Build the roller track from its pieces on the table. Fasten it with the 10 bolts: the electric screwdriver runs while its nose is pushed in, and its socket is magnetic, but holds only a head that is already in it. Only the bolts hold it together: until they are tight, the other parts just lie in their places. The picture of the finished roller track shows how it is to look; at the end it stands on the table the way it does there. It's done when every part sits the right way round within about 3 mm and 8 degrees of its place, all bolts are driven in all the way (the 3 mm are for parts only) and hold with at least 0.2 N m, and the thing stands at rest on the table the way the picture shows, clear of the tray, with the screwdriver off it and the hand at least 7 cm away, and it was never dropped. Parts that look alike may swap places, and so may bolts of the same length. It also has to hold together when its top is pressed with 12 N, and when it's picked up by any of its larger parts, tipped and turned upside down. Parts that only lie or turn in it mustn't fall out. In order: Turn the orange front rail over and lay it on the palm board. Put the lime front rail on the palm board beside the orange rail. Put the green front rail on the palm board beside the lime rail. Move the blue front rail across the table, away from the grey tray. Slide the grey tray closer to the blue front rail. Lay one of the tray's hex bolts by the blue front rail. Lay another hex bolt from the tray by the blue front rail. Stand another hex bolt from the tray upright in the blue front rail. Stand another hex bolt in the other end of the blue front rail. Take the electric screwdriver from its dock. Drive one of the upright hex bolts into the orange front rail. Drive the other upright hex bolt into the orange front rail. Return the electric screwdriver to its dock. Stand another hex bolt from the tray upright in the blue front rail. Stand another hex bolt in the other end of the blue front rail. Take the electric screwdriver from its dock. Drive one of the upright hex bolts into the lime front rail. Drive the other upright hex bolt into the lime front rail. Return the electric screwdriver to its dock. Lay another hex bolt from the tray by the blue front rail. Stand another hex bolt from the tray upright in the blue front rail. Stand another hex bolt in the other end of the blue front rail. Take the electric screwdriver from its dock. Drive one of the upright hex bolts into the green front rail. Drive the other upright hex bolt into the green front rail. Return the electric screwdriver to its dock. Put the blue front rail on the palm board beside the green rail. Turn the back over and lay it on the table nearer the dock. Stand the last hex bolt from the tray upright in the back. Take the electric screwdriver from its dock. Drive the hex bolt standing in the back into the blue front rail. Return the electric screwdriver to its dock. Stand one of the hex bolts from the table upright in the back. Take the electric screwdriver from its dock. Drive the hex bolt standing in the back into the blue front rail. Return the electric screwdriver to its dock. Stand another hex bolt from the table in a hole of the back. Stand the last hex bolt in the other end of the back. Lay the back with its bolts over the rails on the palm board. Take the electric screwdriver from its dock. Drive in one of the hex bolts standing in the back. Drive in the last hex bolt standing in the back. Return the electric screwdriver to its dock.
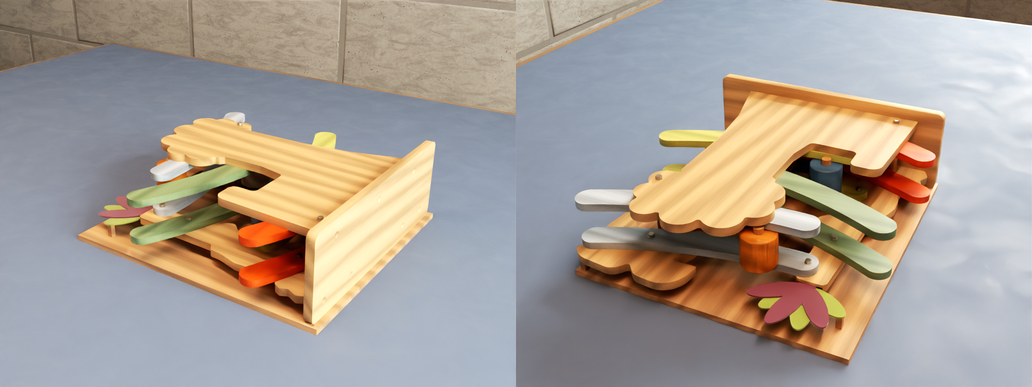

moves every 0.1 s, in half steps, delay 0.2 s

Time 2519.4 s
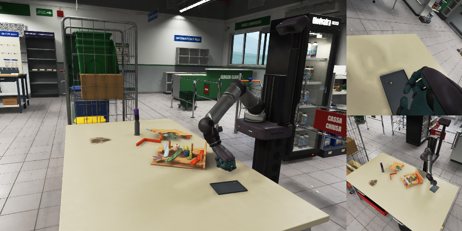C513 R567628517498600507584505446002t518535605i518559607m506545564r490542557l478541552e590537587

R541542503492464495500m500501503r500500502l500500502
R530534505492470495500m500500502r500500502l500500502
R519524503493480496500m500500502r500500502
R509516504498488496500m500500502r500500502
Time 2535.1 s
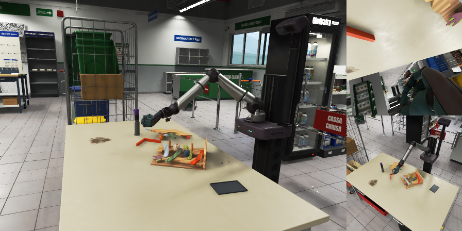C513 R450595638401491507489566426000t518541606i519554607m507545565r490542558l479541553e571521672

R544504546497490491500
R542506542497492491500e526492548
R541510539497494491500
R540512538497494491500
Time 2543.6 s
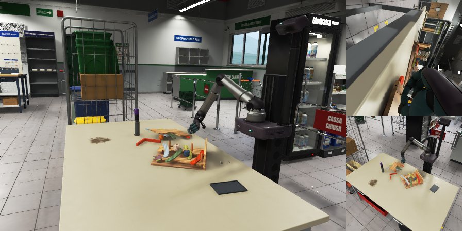C513 R533635704419549467537498407000t518541606i519554607m507545565r490542558l479541553e595531716

R506506502493500514500
R501506498496500509500
R501506498497500508500
hold
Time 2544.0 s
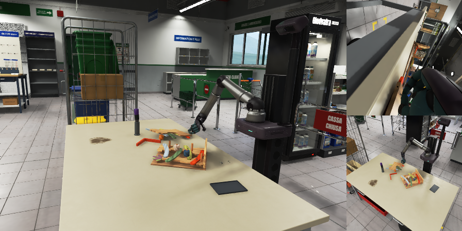C513 R534636704416541465538498407000t517541606i519554607m507545565r490542558l479541553e598535720

R501500498
R499500497499500502500
R501500496498500503500t501502499
R501500496497500505500
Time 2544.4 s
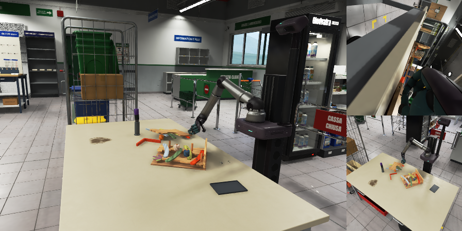C513 R534636704415539465537498407000t517541606i519554607m507545565r490542558l479541553e598536721

R502498494498500506500
R503498495498500506500
R503498495498500506500
R504500498
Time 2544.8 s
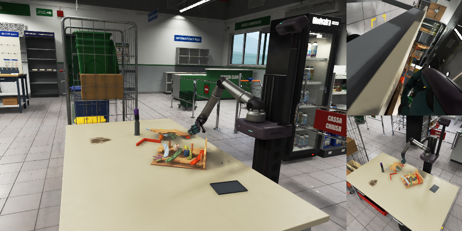C513 R534636703414535464537498407000t518541606i519554607m507545565r490542558l479541553e599538721

R503500499498500503500
R500500500498500503500
R499500502
R496500502
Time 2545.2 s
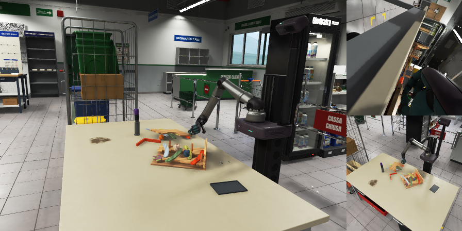C513 R534636703413533464538498407000t518541606i519554607m507545565r490542558l479541553e599539722

hold
hold
hold
R501500498
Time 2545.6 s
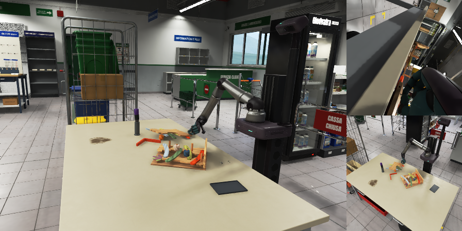C513 R533636703413532464538498407000t518541606i519554607m507545565r490542558l479541553e599539722

R502500497
hold
hold
hold
hold
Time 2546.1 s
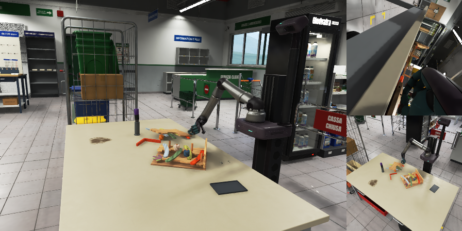C513 R533636703413532464538497407000t518541606i519554607m507545565r490542558l479541553e599539722

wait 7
R503496499
R503494499502500497500
R503492499504500493500
R500490500507500486500
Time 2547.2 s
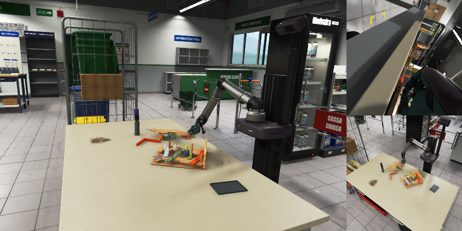C513 R533636703413533464538497407000t518541606i519554607m507545565r490542558l479541553e599539722

R498488499510500478500
R498490499511500476500
R500490500510500478500
R500494500507500486500
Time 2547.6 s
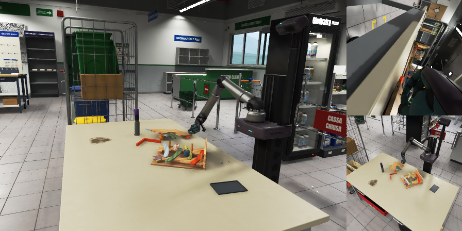C513 R533635703417544466537498407000t518541606i519553607m507545565r490542558l479541553e597533718

hold
hold
hold
hold
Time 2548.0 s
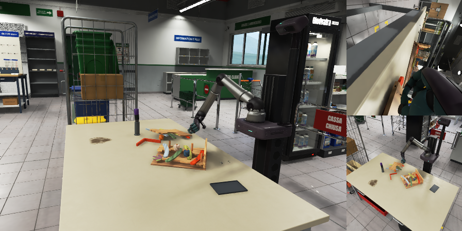C513 R533635703420550467537498407000t518541606i519553607m507545565r490542558l479541553e595531716

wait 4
R503500499499500502500
R504506501495500508500
R504510501493500514500
R504510501492500516500
R503508499494500513500
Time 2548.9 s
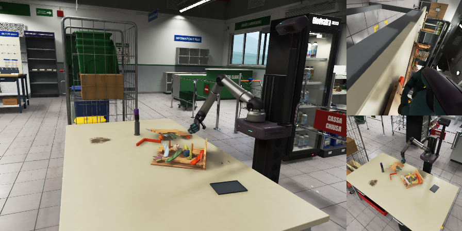C513 R534635703418546466537498407000t518541606i519553607m507545565r490542558l479541553e596533718

R501506498496500509500
R501504498497500508500
R501502498
R501500498
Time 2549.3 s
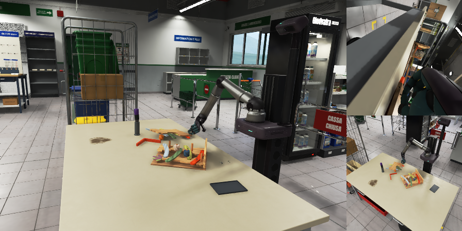C513 R534636703415539465538497407000t518541606i519553607m507545565r490542558l479541553e597536720

R501500496501500503500
R501498496499500504500
R502498497498500506500
R502498497497500505500
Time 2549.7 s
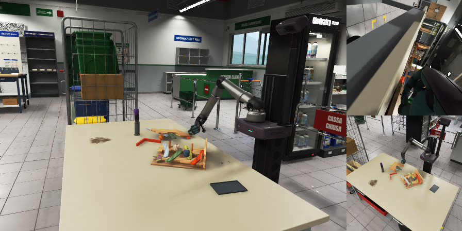C513 R533637703414538464538498407000t518541606i519553607m507545565r490542558l479541553e597537720

R502500497497500505500e511510509
R503500495497500505500
R503500495498500506500
R502500497498500506500
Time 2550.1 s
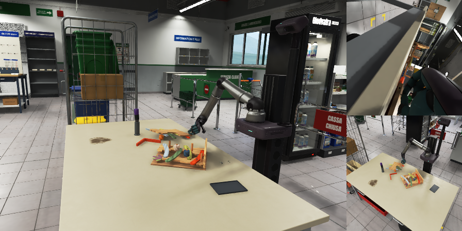C513 R534636703413534464537497407000t518541606i519553607m507545565r490542558l479541553e599539722

R500500500
R499500502
R499498502t500503498
R499498502
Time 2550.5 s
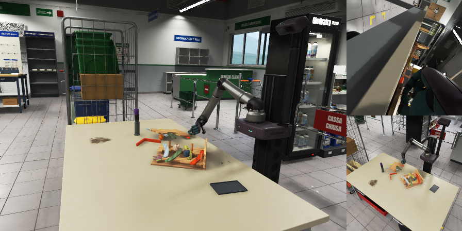C513 R534636703412532464538498407000t518541606i519553607m507545565r490542558l479541553e599540723

hold
hold
R501500498
hold
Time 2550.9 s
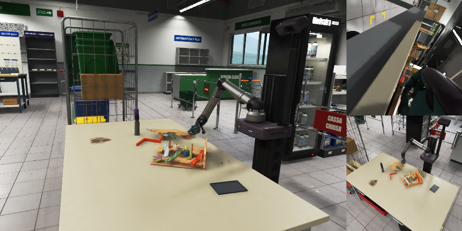C513 R533636703412532464538498407000t518541606i519554607m507545565r490542558l479541553e599540723

hold
hold
hold
hold
hold
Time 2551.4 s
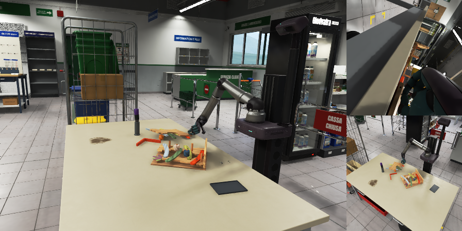C513 R533637703412532464538497407000t518541606i519554607m507545565r490542558l479541553e599540723

hold
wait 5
R501496498
R501494498502500497500
R503490499503500492500
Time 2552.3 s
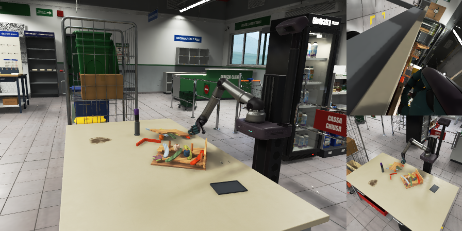C513 R533636703412532464538498407000t518541606i519553607m507545565r490542558l479541553e599540723

R502488501508500484500
R501488503511500476500
R498490499511500476500
R498492499509500479500
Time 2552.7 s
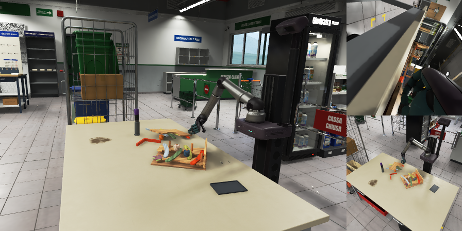C513 R534635703415540465537498407000t517541606i519554607m507545565r490542558l479541553e598535720

R498494499507500486500
hold
hold
hold
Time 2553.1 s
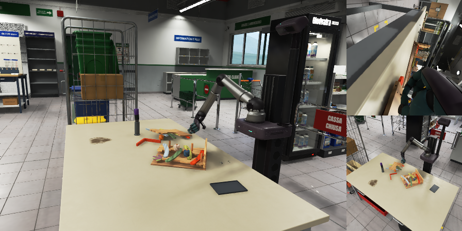C513 R533635703420550467537498407000t517541606i519554607m507545565r490542558l479541553e596531716

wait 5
R503500499498500503500
R507506500495500511500
R509510501492500516500
R509510501492500516500
